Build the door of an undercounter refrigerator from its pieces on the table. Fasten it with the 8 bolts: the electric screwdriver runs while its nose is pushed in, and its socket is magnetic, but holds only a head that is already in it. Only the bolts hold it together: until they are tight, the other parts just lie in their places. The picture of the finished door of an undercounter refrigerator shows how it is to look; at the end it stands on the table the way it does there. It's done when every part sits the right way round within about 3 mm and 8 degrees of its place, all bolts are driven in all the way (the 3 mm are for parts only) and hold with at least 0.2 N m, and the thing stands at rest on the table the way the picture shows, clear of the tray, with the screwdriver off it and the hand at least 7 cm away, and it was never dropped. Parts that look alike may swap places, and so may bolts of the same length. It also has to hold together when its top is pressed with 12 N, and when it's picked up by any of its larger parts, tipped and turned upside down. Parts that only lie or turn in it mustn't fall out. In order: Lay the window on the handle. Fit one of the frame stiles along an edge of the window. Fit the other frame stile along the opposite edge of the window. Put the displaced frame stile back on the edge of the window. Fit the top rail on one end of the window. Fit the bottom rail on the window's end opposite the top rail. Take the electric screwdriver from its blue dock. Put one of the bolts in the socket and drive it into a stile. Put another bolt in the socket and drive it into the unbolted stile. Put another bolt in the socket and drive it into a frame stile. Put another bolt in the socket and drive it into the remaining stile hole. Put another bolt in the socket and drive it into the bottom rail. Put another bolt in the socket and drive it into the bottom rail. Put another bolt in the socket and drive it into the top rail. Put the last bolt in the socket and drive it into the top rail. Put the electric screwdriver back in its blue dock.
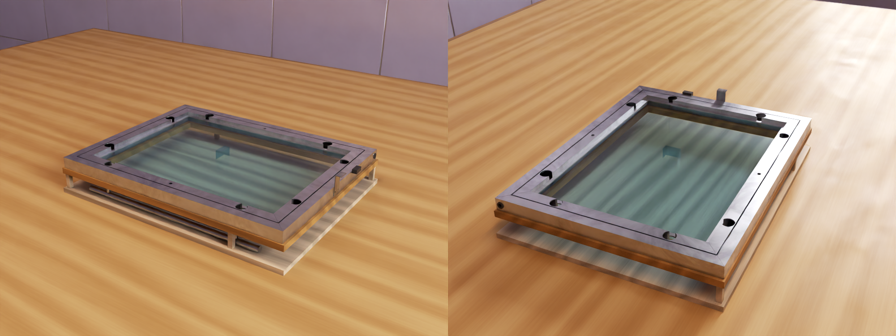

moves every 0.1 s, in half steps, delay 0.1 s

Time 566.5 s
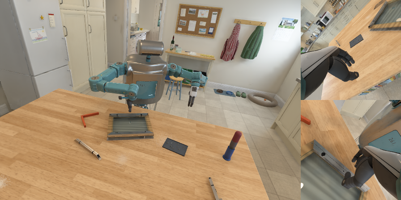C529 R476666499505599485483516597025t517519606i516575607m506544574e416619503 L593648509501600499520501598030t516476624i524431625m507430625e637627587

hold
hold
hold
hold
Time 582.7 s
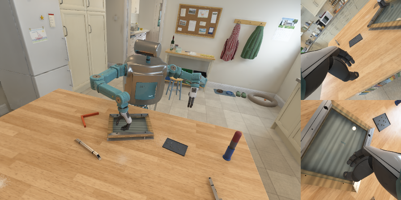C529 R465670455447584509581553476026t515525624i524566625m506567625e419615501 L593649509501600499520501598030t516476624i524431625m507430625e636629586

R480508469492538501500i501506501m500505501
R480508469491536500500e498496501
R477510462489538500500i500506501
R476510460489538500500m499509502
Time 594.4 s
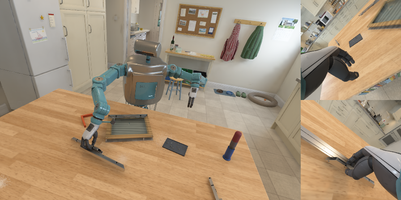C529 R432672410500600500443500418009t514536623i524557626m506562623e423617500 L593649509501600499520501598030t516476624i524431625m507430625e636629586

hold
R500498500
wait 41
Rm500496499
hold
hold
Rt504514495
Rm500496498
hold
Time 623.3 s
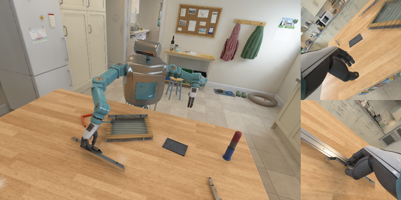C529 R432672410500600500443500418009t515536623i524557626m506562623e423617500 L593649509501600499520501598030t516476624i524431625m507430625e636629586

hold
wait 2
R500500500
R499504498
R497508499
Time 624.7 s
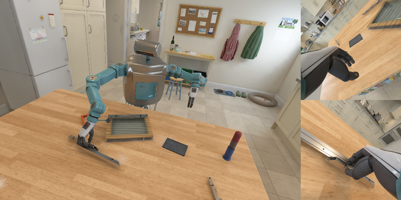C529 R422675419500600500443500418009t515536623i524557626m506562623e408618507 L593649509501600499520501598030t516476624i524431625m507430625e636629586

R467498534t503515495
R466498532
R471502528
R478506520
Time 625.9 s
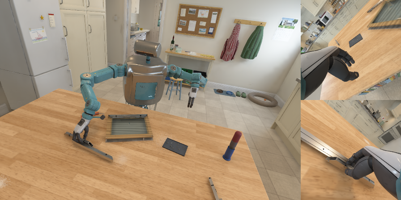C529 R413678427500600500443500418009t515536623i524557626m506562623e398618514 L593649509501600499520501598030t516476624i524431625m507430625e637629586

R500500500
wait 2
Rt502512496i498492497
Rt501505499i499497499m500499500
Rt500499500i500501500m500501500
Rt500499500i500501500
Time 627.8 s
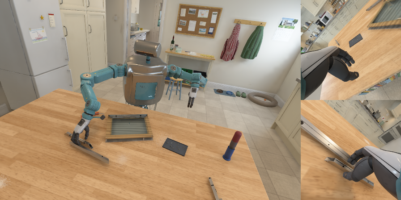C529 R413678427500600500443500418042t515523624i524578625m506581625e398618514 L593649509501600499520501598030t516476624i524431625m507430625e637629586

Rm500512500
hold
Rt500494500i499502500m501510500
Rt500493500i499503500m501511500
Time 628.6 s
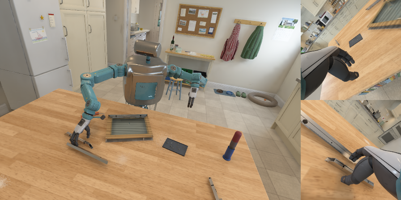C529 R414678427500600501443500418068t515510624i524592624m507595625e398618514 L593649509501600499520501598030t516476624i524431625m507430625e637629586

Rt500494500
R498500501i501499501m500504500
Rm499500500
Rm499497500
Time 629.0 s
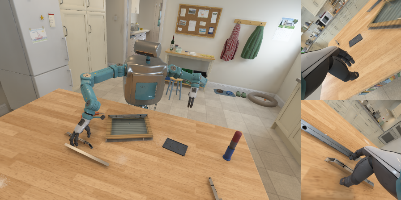C529 R413678427500600500443500418078t515504624i523590626m507604625e398618514 L593649509501600499520501598030t516476624i524431625m507430625e637629586

Ri501499500m499495500
Rm499495500
Rm499495500
Rm500496500
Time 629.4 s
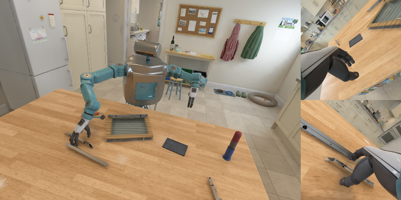C529 R413678427500600500443500418074t515504624i524589626m506597625e398618514 L593649509501600499520501598030t516476624i524431625m507430625e637629586

Rm500497500
Rm500498500
hold
hold
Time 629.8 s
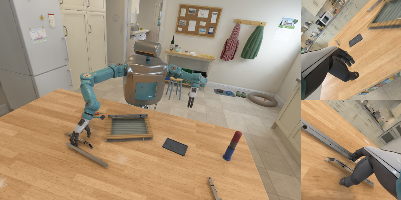C529 R413678427500600500443500418073t515504624i524589626m506595625e398618514 L593649509501600499520501598030t516476624i524431625m507430625e637629586

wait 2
Rm500499499
Ri500500499
hold
Rm500499500
Rt500497500i499505500m500503501
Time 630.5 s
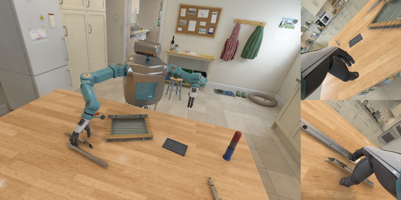C529 R413678427500600500443500418072t515504624i524589625m506595624e398618514 L593649509501600499520501598030t516476624i524431625m507430625e637629586

R500498500t500495500i500506501m500506501
Rm500506500
Rm500505500
hold
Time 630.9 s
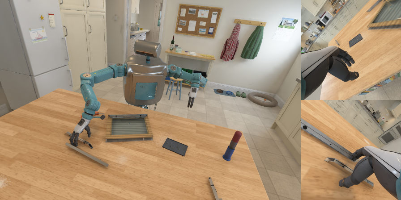C529 R414678427500600500443500418082t515500625i524595626m506600625e398618514 L593649509501600499520501598030t516476624i524431625m507430625e637629586

Rm500502500
hold
hold
hold
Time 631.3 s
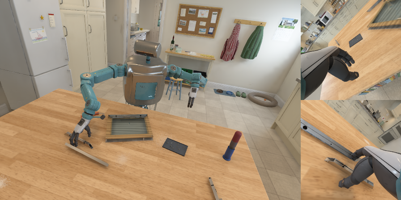C529 R413678427500600500443500418084t515499624i524595626m507602625e398618514 L593649509501600499520501598030t516476624i524431625m507430625e637629586

hold
hold
Rm500499500
hold
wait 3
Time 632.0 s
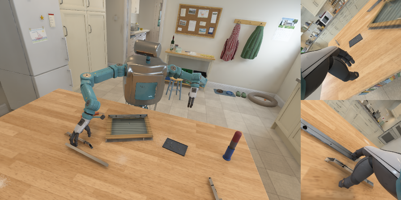C529 R413678427500600500443500418084t515499624i524595626m507601625e398618514 L593649509501600499520501598030t516476624i524431625m507430625e637629586

hold
Rm499499500
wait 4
Rm500501500
hold
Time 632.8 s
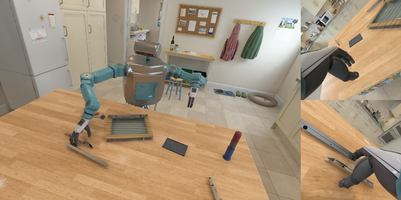C529 R413678427500600500443500418083t515499624i524595626m506600625e398618514 L593649509501600499520501598030t516476624i524431625m507430625e637629586

hold
hold
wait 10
Rm501501500
Rm501501499
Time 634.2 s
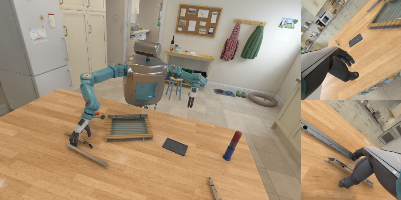C529 R413678427500600500443500418083t515499624i524595626m507600625e398618514 L593649509501600499520501598030t516476624i524431625m507430625e637629586

hold
hold
Rm500501500
hold
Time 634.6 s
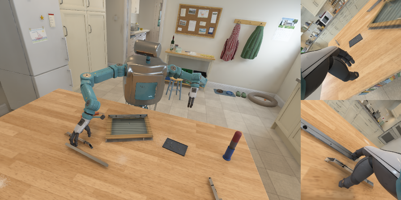C529 R413678427500600500443500418084t515499624i524595626m507601625e398618514 L593649509501600499520501598030t516476624i524431625m507430625e637629586

hold
Rm499500501
hold
hold
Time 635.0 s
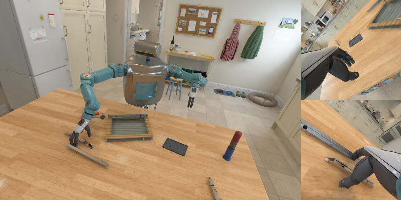C529 R413678427500600500443500418084t515499624i524595626m507601625e398618514 L593649509501600499520501598030t516476624i524431625m507430625e637629586

hold
Rm499500500
hold
Rm500499500
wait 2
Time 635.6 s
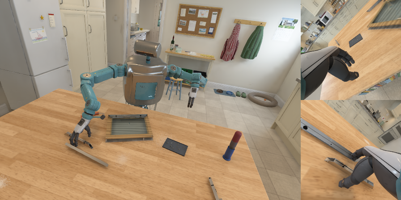C529 R413678427500600500443500418083t515499624i524595626m506600626e398618514 L593649509501600499520501598030t516476624i524431625m507430625e637629586

hold
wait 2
Rm500501499
hold
hold
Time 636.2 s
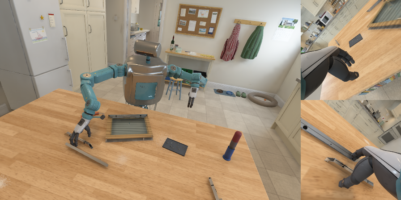C529 R413678427500600500443500418083t515499624i524595626m506600625e398618514 L593649509501600499520501598030t516476624i524431625m507430625e637629586

hold
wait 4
Rm500500501
hold
hold
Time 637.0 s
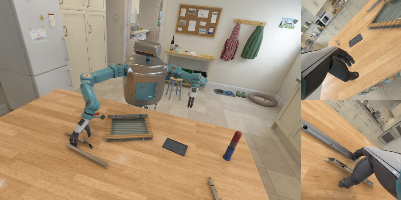C529 R413678427500600500443500418083t515499624i524595626m506600625e398618514 L593649509501600499520501598030t516476624i524431625m507430625e637629586

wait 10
Rm500501499
hold
hold
hold
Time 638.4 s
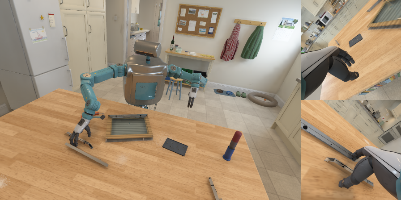C529 R413678427500600500443500418083t515499624i524595626m506600625e398618514 L593649509501600499520501598030t516476624i524431625m507430625e637629586

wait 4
Rm500500501
hold
hold
Rm500499500
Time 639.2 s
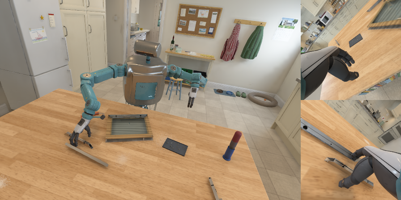C529 R413678427500600500443500418084t515499624i524595626m506601626e398618514 L593649509501600499520501598030t516476624i524431625m507430625e637629586

hold
hold
hold
hold
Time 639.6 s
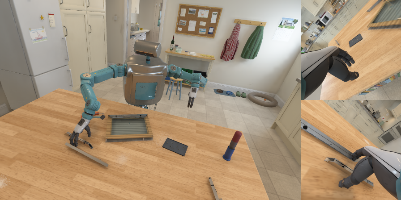C529 R413678427500600500443500418083t515499624i524595626m506600625e398618514 L593649509501600499520501598030t516476624i524431625m507430625e637629586

hold
Rm500501500
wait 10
Rm500501499
hold
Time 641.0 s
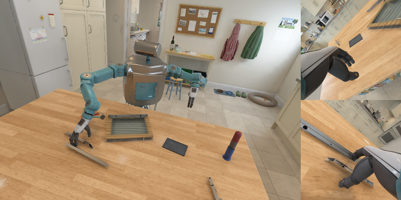C529 R413678427500600500443500418083t515499624i524595626m506600625e398618514 L593649509501600499520501598030t516476624i524431625m507430625e637629586

hold
hold
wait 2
Rm500500501
hold
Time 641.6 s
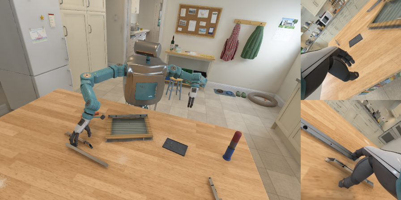C529 R413678427500600500443500418084t515499624i524595626m506601625e398618514 L593649509501600499520501598030t516476624i524431625m507430625e637629586

hold
hold
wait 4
Rm500499500
hold
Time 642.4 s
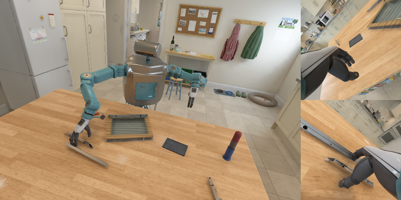C529 R413678427500600500443500418083t515499624i524595626m507600626e398618514 L593649509501600499520501598030t516476624i524431625m507430625e637629586

hold
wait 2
Rm500501500
hold
hold
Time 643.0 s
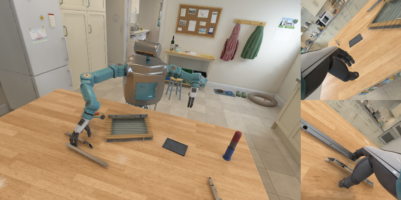C529 R413678427500600500443500418083t515499624i524595626m506600626e398618514 L593649509501600499520501598030t516476624i524431625m507430625e637629586

Rm500501499
hold
hold
hold
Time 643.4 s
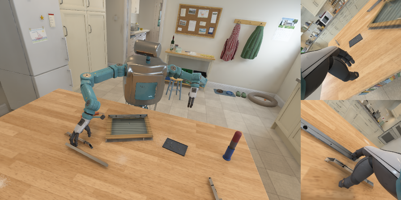C529 R413678427500600500443500418083t515499624i524595626m507600625e398618514 L593649509501600499520501598030t516476624i524431625m507430625e637629586

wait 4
Rm499500501
hold
hold
hold
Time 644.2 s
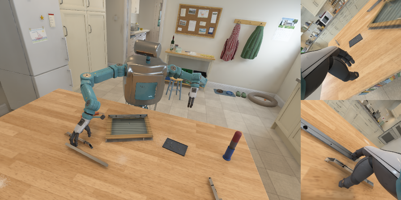C529 R414678427500600500443500418083t515499624i524595626m506600626e398618514 L593649509501600499520501598030t516476624i524431625m507430625e637629586

hold
hold
Rm500501500
hold
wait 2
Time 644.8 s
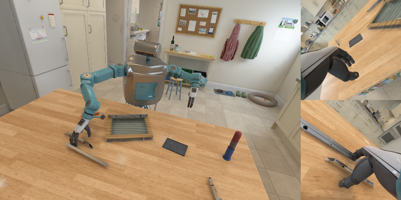C529 R413678427500600500443500418083t515499624i524595626m506600626e398618514 L593649509501600499520501598030t516476624i524431625m507430625e637629586

hold
R500498500
R500496500m501500499
R500494500
R500492500
R500490500
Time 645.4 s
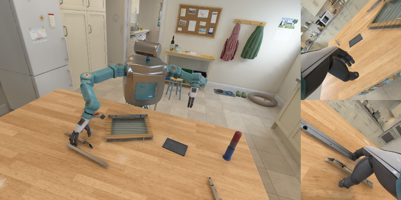C529 R413677427500600500443500418083t515499624i524595626m507600625e397618514 L593649509501600499520501598030t516476624i524431625m507430625e637629586

R500490500
R500490500
R500492500
R500494500m499501501
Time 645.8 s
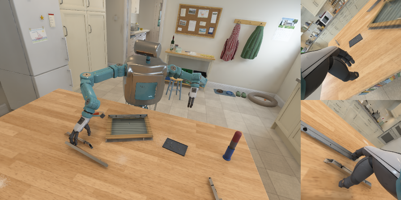C529 R413675427500600500443500418083t515499624i524595626m507600625e397617514 L593649509501600499520501598030t516476624i524431625m507430625e637629586

R500496500
hold
Rm499500500
hold
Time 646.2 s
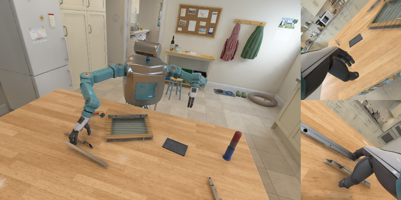C529 R413674427500600500443500418084t515499624i524595626m506601626e397617514 L593649509501600499520501598030t516476624i524431625m507430625e637629586

hold
hold
hold
hold
Rm500500499
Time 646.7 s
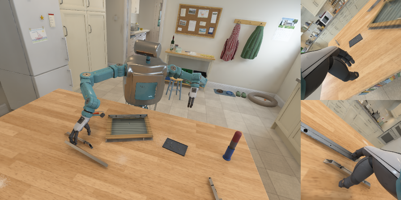C529 R413674427500600500443500418083t515499624i524595626m506600626e397617514 L593649509501600499520501598030t516476624i524431625m507430625e637629586

hold
hold
Rm501500500
hold
